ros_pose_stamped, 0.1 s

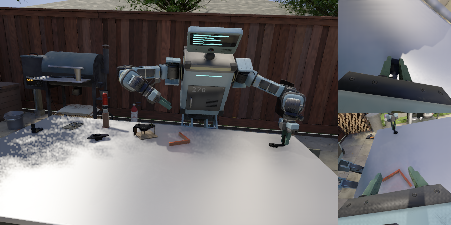R 480 -261 212, 0 84 -55, 100 2 3, 72. L 512 403 46, 0 0 -100, 99 16 0, 20. Base. Camera 1684 -258 522, -96 0 -28, -1 100 5
right_pose: {position: {x: 0.4801, y: -0.2608, z: 0.2125}, orientation: {x: -0.610, y: -0.634, z: -0.342, w: 0.330}}
right_gripper: {position: 0.0723}
left_pose: {position: {x: 0.5123, y: 0.4025, z: 0.0461}, orientation: {x: -0.649, y: -0.761, z: 0.000, w: 0.001}}
left_gripper: {position: 0.0199}
base: {forward: 0.0000, left: 0.0000, turn_left: 0.000}

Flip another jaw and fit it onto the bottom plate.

right_pose: {position: {x: 0.4828, y: -0.2192, z: 0.2278}, orientation: {x: -0.592, y: -0.595, z: -0.386, w: 0.382}}
left_pose: {position: {x: 0.5121, y: 0.3973, z: 0.0704}, orientation: {x: -0.649, y: -0.761, z: 0.002, w: -0.001}}
left_gripper: {position: 0.0000}
base: {forward: -0.0001, left: 0.0000, turn_left: 0.000}
